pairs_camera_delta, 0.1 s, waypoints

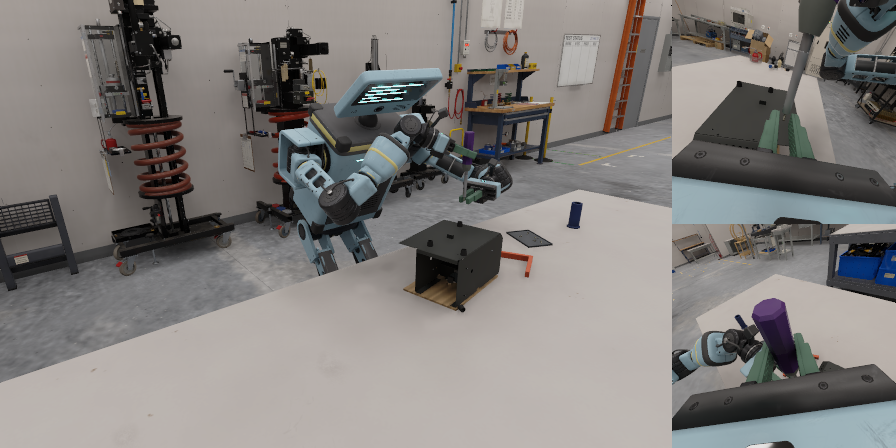R 410 -215 1258, 94 33 8, -4 35 -94, 28. L 414 -79 1316, -72 39 -57, -68 -24 70, 14. Base. Camera 624, -4 -94 -35

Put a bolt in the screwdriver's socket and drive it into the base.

R: position x=-2 y=+3 z=-8 rotation rx=-0.2 ry=-0.6 rz=-0.3 grip=-28 | L: position x=+0 y=+0 z=+0 rotation rx=-0.1 ry=+0.0 rz=+0.0 grip=+1 | base forward=+0 left=+0 turn_left=+0.1
